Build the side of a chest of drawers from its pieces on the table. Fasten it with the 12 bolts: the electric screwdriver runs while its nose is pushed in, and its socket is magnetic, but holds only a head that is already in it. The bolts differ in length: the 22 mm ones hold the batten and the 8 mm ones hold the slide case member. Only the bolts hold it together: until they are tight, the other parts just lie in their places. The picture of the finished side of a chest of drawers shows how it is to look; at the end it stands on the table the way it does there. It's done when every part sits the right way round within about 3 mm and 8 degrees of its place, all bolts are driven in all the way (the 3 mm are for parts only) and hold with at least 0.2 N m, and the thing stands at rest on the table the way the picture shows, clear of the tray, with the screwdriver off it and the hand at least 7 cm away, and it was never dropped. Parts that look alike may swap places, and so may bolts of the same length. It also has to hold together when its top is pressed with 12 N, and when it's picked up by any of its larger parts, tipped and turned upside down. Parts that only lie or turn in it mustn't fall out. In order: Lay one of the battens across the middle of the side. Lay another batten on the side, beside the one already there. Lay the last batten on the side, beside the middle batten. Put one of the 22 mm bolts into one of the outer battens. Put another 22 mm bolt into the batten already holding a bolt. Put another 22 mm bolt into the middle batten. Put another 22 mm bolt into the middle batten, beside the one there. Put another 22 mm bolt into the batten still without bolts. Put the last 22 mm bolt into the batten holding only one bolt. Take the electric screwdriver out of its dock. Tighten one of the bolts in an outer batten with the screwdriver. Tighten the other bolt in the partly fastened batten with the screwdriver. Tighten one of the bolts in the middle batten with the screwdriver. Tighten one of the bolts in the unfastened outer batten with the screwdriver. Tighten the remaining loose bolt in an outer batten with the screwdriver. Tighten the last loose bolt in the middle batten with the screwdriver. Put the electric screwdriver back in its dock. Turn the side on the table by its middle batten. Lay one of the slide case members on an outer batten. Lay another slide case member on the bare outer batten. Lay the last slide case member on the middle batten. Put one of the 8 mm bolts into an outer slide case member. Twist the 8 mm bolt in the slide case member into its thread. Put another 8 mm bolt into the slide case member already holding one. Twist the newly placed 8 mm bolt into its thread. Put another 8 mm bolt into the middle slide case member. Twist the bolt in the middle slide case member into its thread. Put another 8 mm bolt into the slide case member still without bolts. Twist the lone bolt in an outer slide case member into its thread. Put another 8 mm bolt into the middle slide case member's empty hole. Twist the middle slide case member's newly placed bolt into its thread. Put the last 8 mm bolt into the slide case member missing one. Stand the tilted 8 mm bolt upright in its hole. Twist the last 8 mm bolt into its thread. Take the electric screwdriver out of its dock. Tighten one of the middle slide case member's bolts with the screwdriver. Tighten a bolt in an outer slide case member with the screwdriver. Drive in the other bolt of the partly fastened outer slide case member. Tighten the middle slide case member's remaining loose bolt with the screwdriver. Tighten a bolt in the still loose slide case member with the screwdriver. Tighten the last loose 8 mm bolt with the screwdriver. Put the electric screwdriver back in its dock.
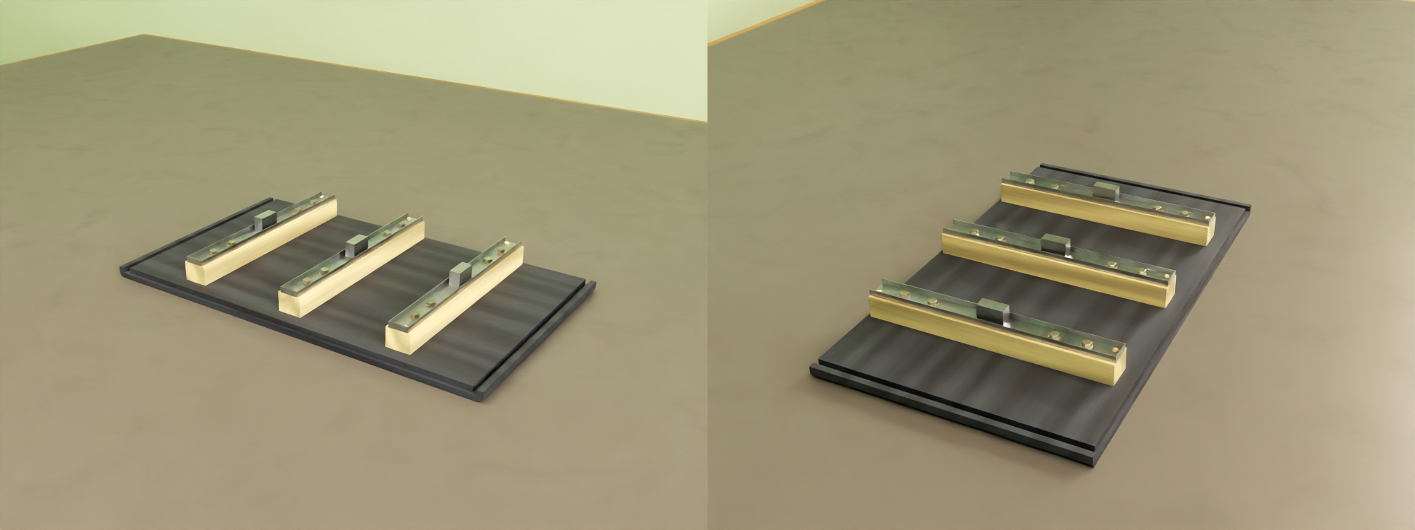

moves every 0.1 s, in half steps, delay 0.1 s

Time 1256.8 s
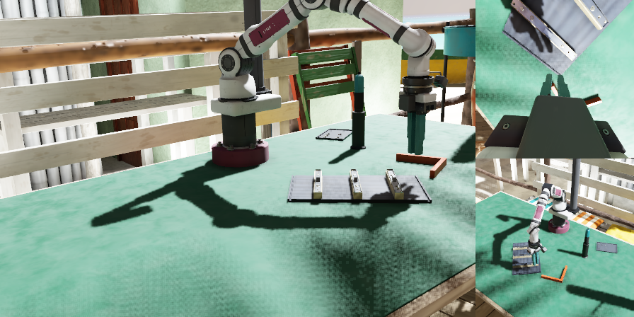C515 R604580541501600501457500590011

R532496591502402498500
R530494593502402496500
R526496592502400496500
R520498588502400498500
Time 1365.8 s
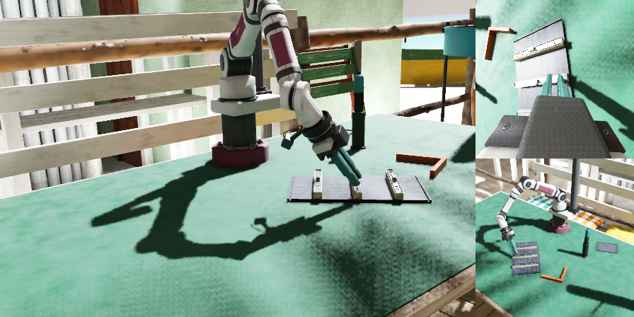C515 R564587516555580522467545417010

R500500500450412507500
R500500500453412509500
R500500500457410509500
R500500500459408510500
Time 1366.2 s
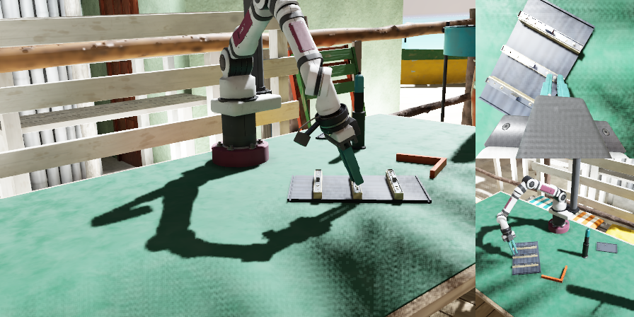C515 R564588516537591520527510404010

R500500500463408512500
R500502500467406512500
R500502502469406513500
R500502502473406513500
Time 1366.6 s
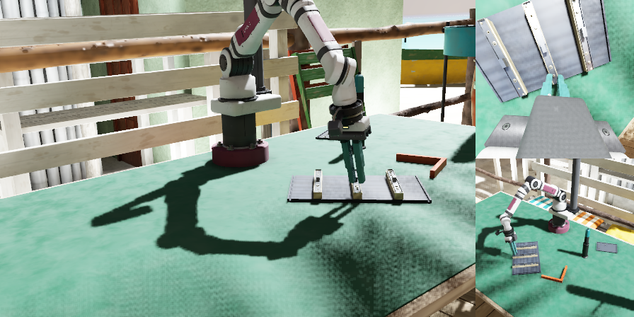C515 R564588515516598511587491452010

R500502500479414514500
R500502500483428514500
R500506500489452511500
R500510500495472507500
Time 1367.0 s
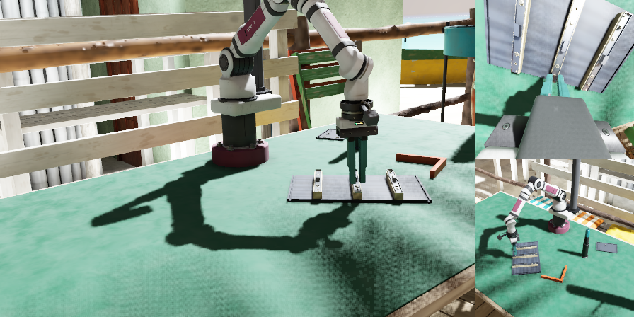C515 R564588515502600502600498509010

hold
hold
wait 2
R500500500500500500500
hold
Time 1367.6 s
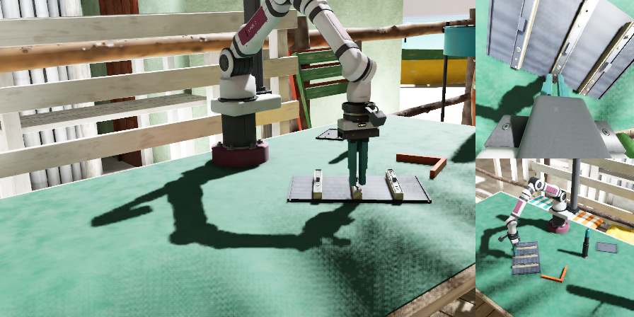C515 R564589515500600500598500518010

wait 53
R500500500500500500490
hold
hold
hold
hold
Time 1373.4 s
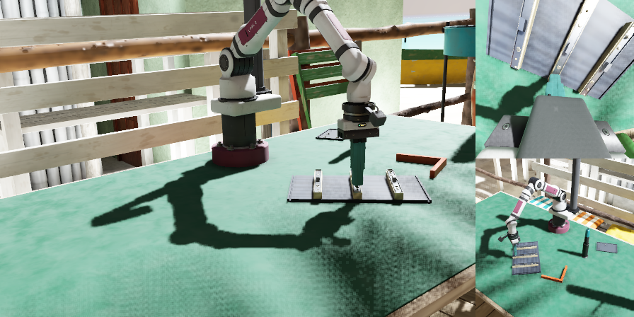C515 R564589515500600500598500518000

R500504500
R500506500
R500506500
R500506500
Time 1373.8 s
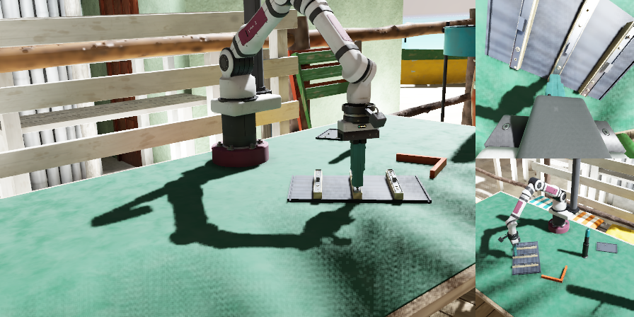C515 R564590515500600500598500518000

hold
R500502500
hold
hold
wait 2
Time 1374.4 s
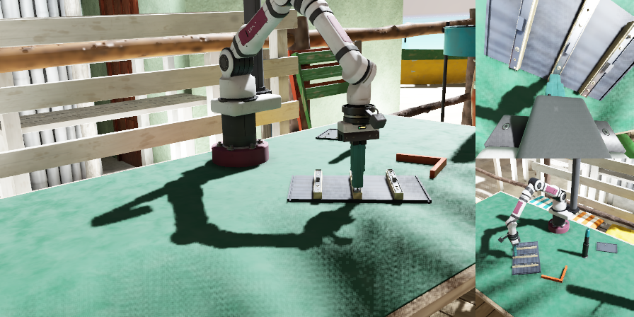C515 R564591515500600500598500518000

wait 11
R500502500500516500500
R500502502500558500500
R500502502500594500500
R500502502500608500500
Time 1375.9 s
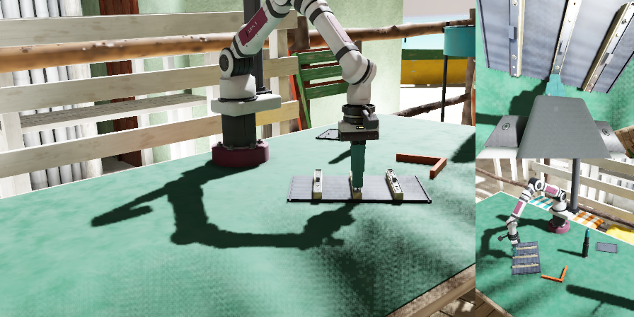C515 R564591515500600500599500490000

R500502502502610500500
R500502502502610500500
R500502502500610500500
R500502502500610500500
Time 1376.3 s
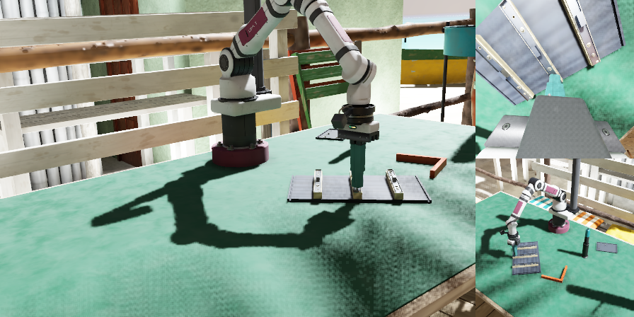C515 R564591516500600500561500421000

R500502500502610500500
R500502500502608500500
R500502500500608500500
R500502502500608500500
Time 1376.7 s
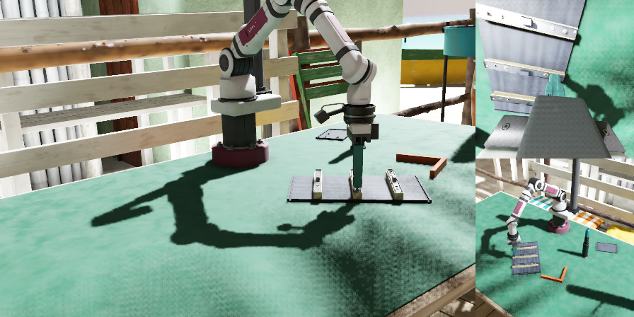C515 R564591516500600500485500401000

R500502502502608500500
R500502502502610500500
R500502500502610500500
R500502500502608500500
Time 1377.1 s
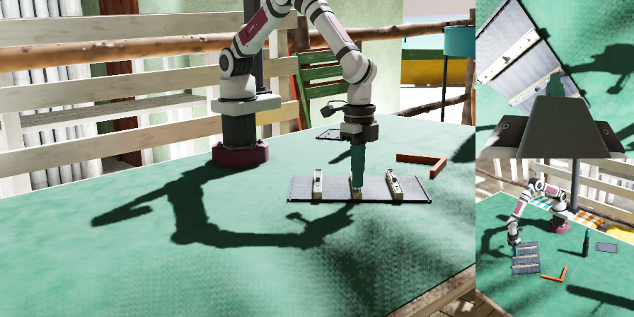C515 R564591516500600500424500435000

R500502500500608500500
R500502500500610500500
R500502502500610498500
R500502500502608498500
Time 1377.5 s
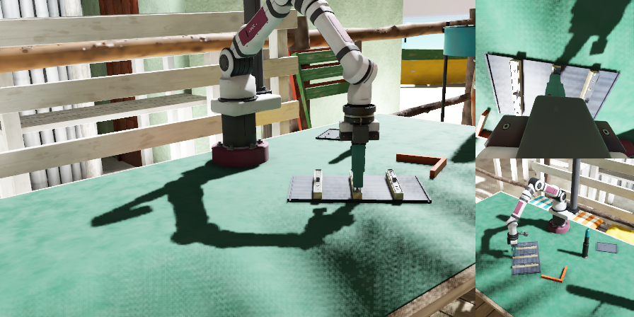C515 R564591516499600500401499510000

R500502500502608500500
R500502500502610500500
R500502500500610500500
R500502500500608500500
